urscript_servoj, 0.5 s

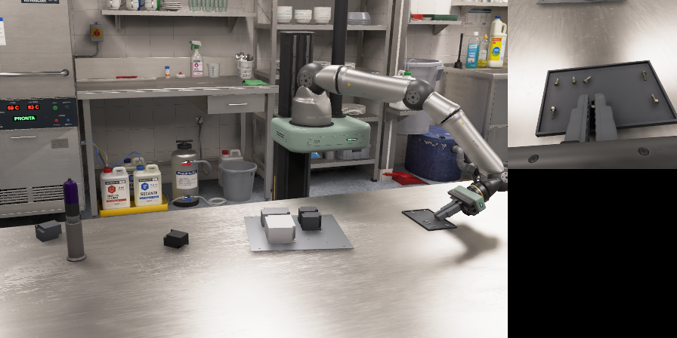R joints -36 87 2 48 -43 95 -31, 550 201 17, -7 -88 -47, -100 8 0, 6. Torso joints 580. Base. Camera 1758 -801 595, -91 31 -29, 32 95 2
servoj([-0.6311, 1.5203, 0.0347, 0.8464, -0.7512, 1.6635, -0.5398])
rq_move(241)
set_torso([0.580])
set_base([0.000, 0.000, 0.0000])

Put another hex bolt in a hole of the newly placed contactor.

servoj([-0.5938, 1.4514, 0.0493, 0.9027, -0.7020, 1.6666, -0.5093])
rq_move(255)
